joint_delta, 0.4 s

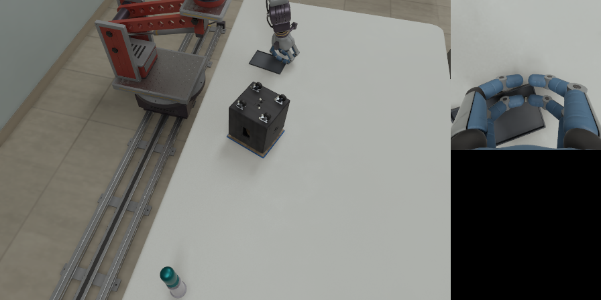R joints 38 38 120 39 22 -48, 724 -249 9, 21 14 -97, 89 -44 12, 7, tips 19 -11 131, 18 12 131, -18 11 130, -18 -11 130. Torso joints 355. Base. Camera 770 -1397 1001, -15 52 -84, 96 27 0

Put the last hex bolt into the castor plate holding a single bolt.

R500502501506497494499t500501500i500500500m500500500r500500500
